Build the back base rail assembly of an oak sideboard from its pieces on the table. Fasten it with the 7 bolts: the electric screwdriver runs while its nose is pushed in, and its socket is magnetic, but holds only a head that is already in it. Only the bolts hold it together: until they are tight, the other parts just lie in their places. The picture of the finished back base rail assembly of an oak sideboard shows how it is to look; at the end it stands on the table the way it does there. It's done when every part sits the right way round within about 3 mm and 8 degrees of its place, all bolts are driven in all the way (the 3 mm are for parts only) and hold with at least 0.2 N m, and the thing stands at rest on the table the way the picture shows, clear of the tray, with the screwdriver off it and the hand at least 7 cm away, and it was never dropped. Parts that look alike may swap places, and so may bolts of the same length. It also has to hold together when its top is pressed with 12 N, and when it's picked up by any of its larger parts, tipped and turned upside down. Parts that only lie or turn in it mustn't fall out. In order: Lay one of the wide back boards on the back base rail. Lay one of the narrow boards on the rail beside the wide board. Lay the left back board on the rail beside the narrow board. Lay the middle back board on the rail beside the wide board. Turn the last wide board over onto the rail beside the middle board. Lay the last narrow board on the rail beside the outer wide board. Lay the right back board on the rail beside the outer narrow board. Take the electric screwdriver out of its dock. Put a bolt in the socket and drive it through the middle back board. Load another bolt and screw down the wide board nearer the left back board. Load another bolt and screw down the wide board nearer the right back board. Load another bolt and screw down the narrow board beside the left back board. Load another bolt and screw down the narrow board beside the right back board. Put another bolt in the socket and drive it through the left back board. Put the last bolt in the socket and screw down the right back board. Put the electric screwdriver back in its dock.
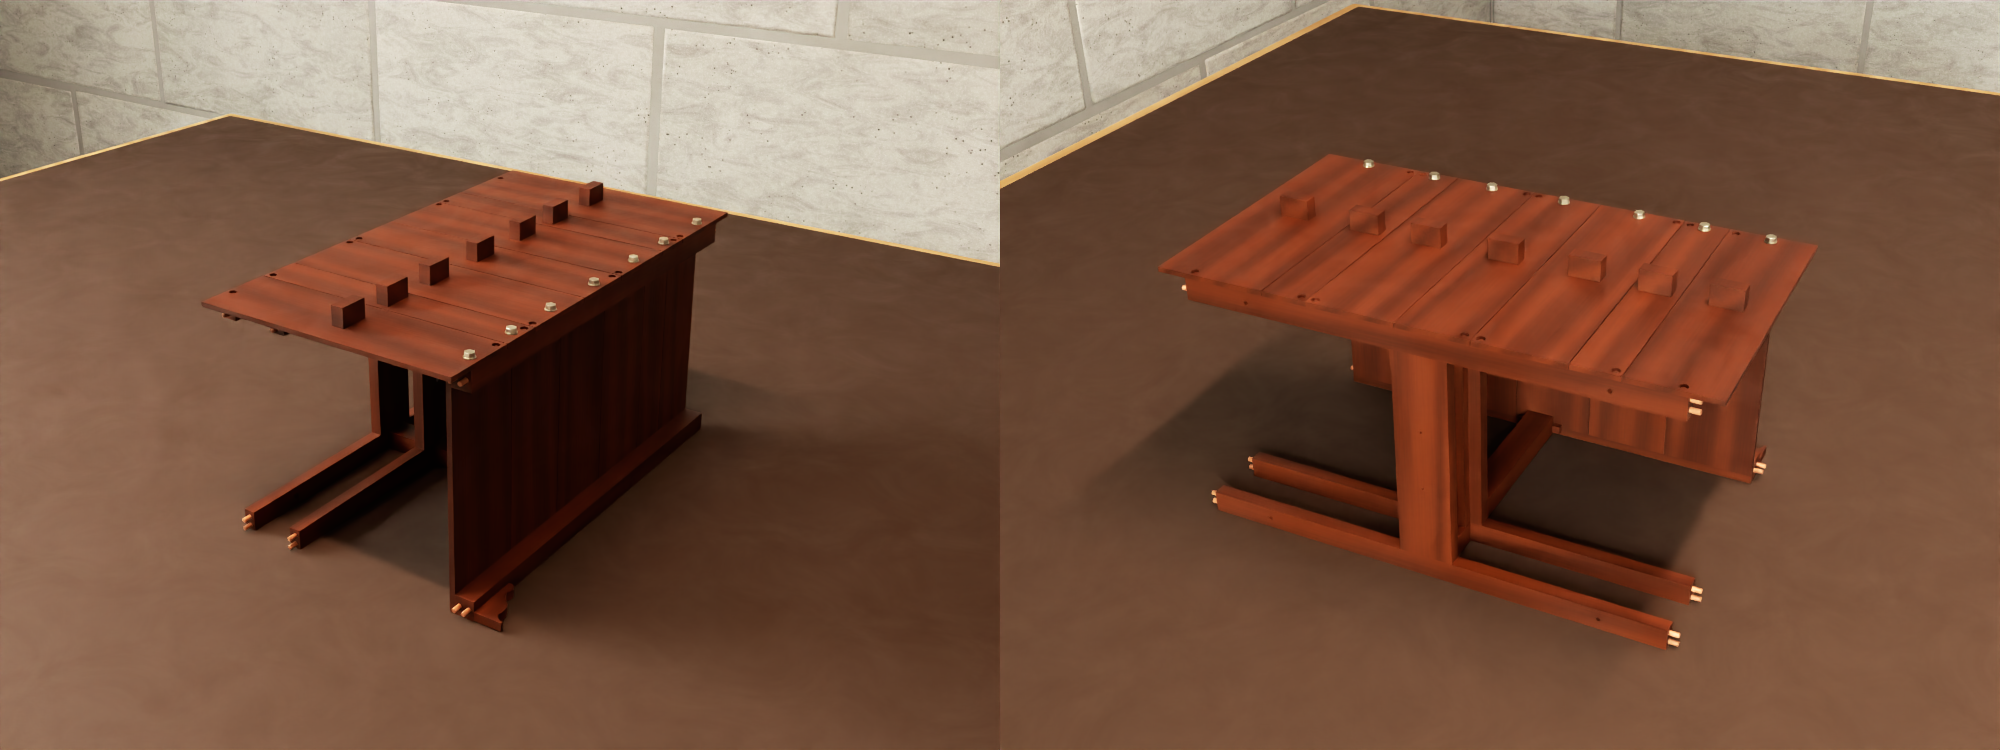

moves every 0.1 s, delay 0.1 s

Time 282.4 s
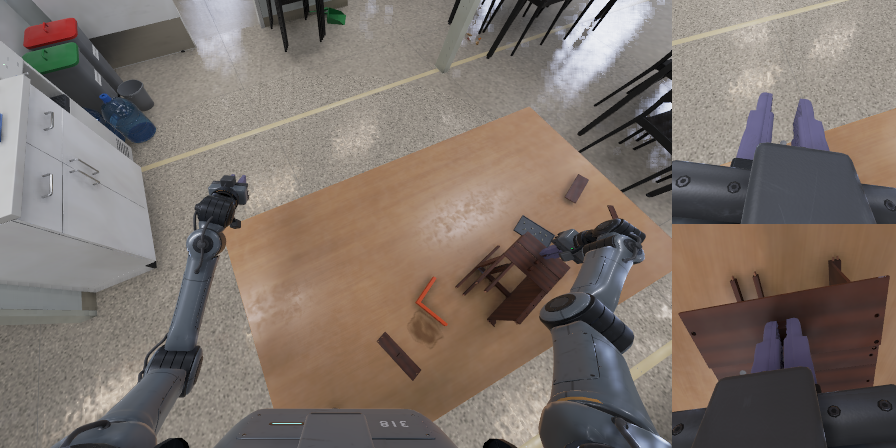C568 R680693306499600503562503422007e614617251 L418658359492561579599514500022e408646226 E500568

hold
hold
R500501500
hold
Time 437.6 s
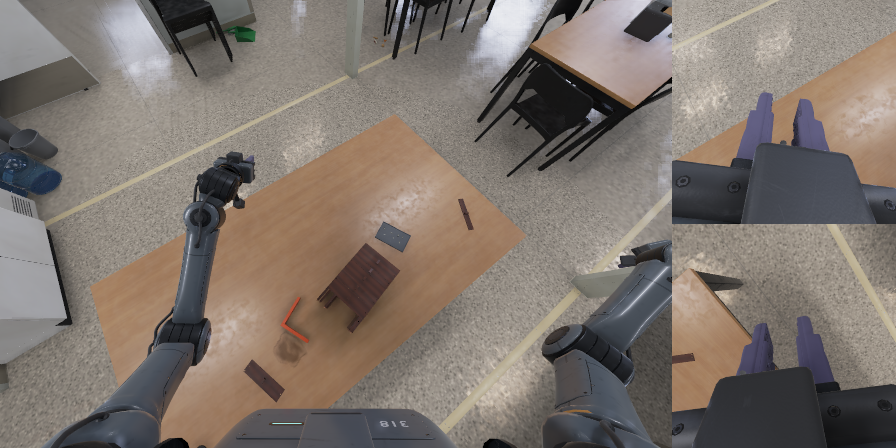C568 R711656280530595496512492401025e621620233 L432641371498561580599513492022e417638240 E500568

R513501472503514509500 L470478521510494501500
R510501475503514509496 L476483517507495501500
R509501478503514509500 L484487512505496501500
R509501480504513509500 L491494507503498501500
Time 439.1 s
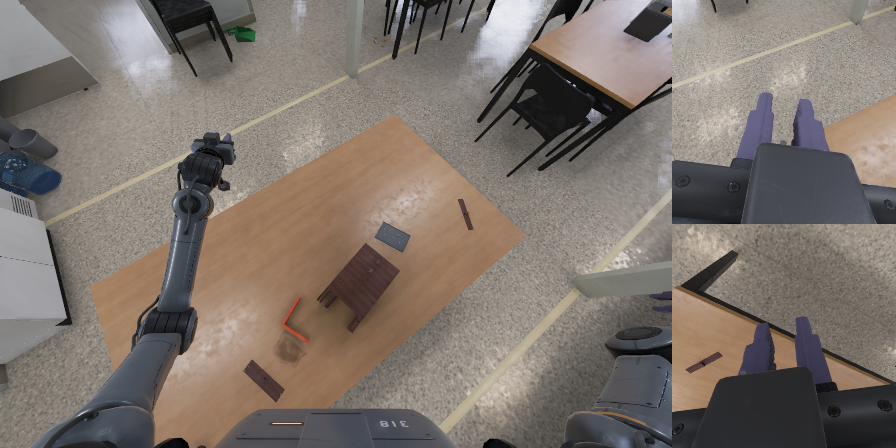C568 R720656260501600501474501404023e635601234 L419631381489548587599516504022e410633246 E500568

B514506519
B527511537
B537515549
B538517551
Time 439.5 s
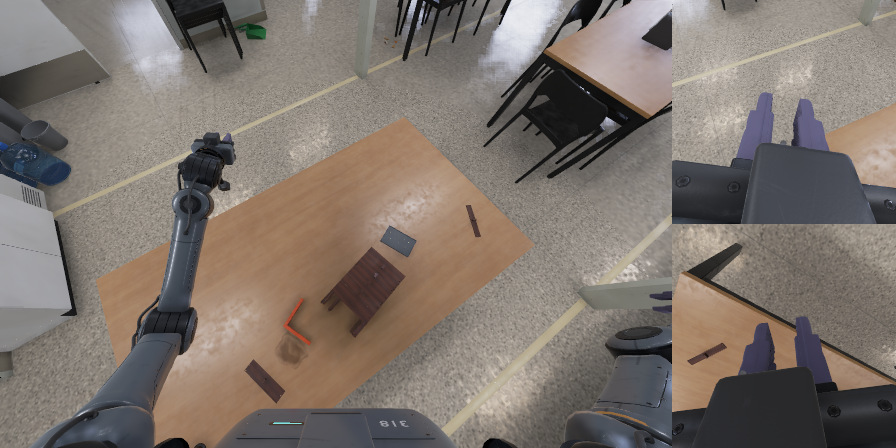C568 R713659273501600501479501402023e627605247 L406635378485548586598516509022e402636244 E500568

B532514542
B519508526
B509503513
B512502517
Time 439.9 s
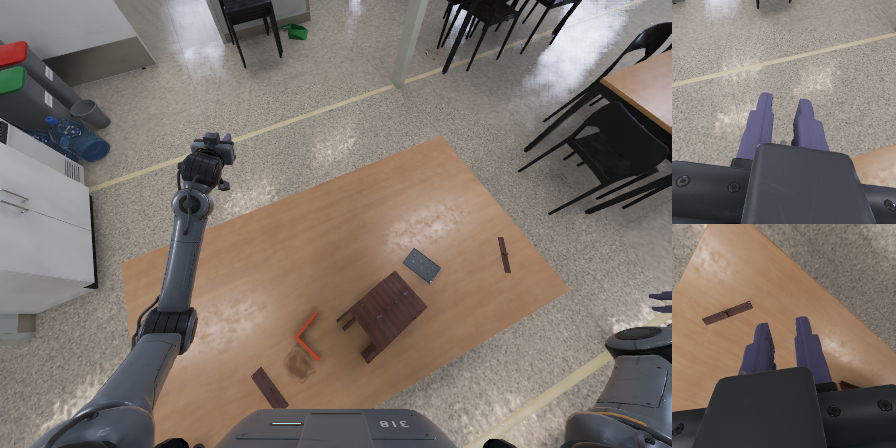C568 R717659260501600501475501403023e632604231 L413633376488548587599516505022e407636240 E500568

B525505533
B537509548
B541510551
B535508544
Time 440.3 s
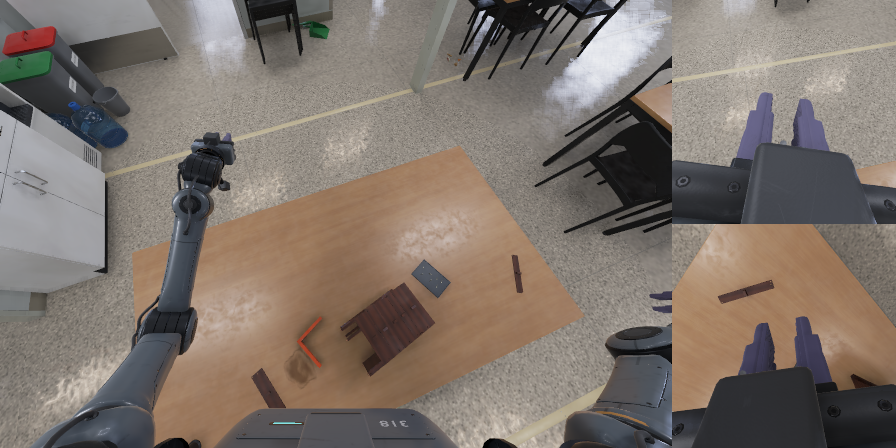C568 R713660277501600501480501402023e628606249 L405635378484548586598516510022e404637243 E500568

B522505528
hold
hold
hold
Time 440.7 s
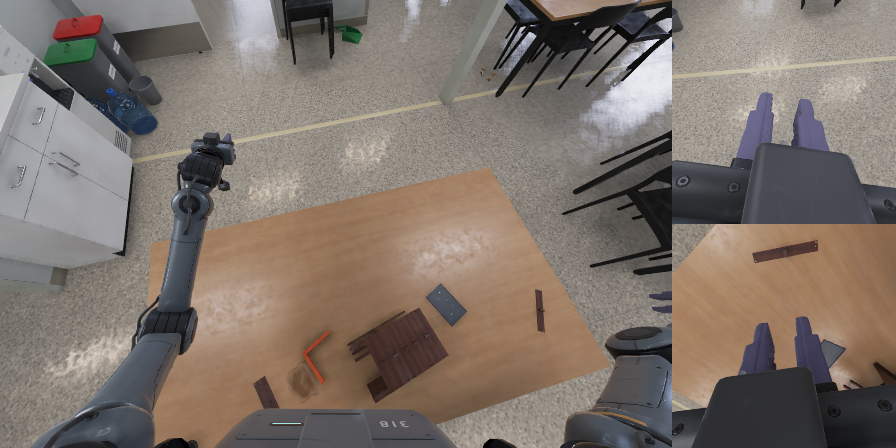C568 R721660262501600501476501403023e636605233 L417635376488548587599516505022e412637241 E500568

hold
hold
hold
hold
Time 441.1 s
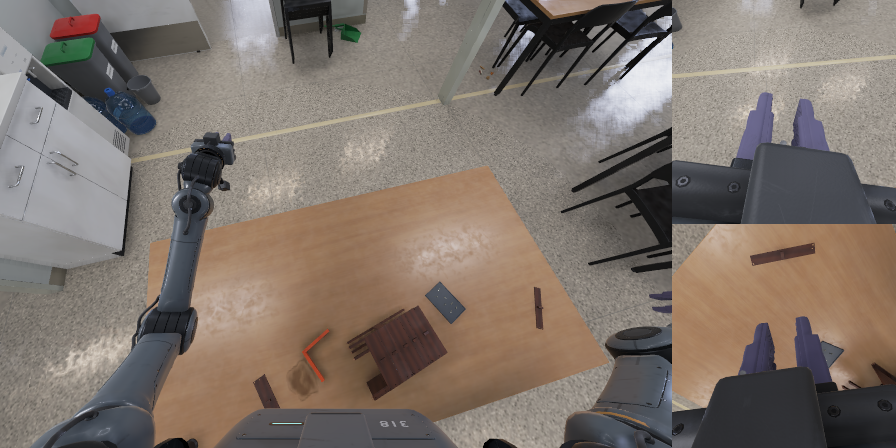C567 R717660263501600501475501403023e632606235 L414636381488548587599516505022e407638246 E500568

hold
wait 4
R500501500 L500501500
R500505500e500505500 L500505500e500505500
R500510500e500511500 L500511500e500511500
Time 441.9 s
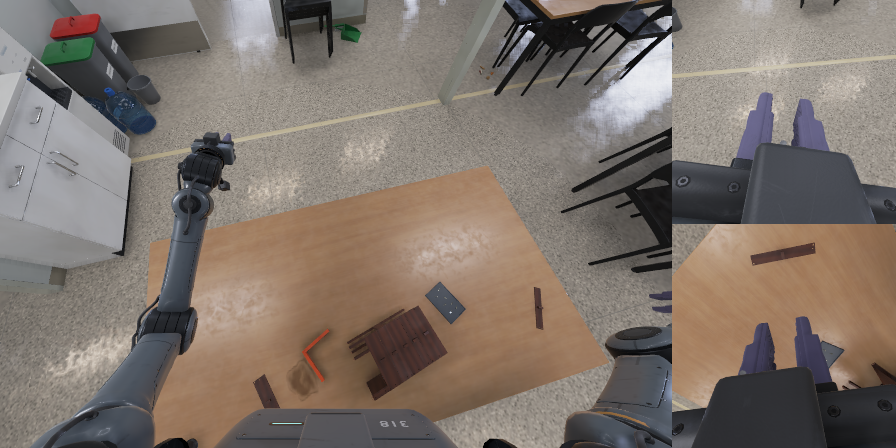C568 R721659262501600501476501403023e636605233 L417635376487548587599516506022e412637241 E500568

R500516500e500517500 L500516500e500517500
R500521500e500522500 L500520500e500522500
R500526500e500527500 L500526500e500527500
R500530500e500531500 L500530500e500531500
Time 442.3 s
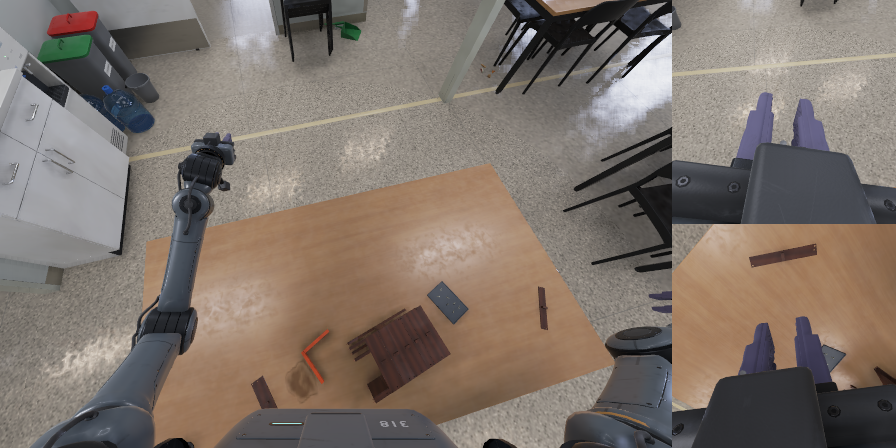C568 R718662259501600501475501403023e633607231 L415637377489548587599516504022e408639242 E500568

R500532500e501534501 L500532500e499535501
R500534499e501537502 L500534500e498539502
R501535499e502540504 L500535500e496544503
R501534500e504542505 L500534499e495547505
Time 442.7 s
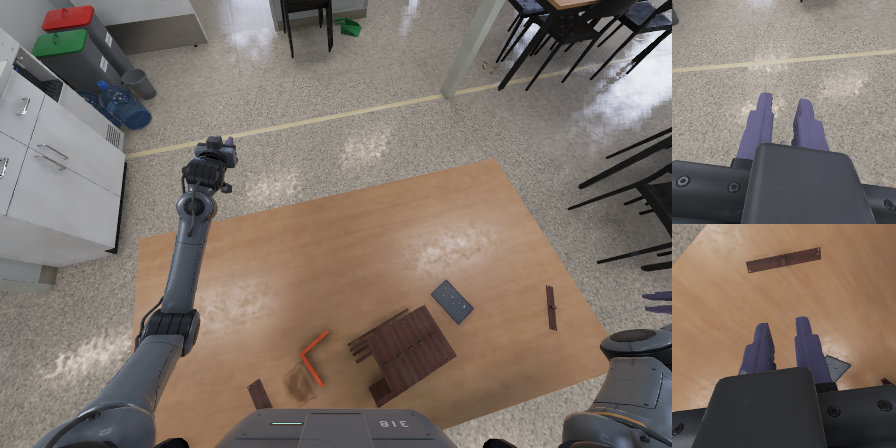C568 R720666258502600501475501403023e634611229 L418641376489548587599516504022e412641239 E500568

R501532501e504544506 L500532500e493549506
R501529501e505544507 L500529500e492550508
R502525500e506542508 L500525500e491549509
R503520500e507538509 L500520500e490546509
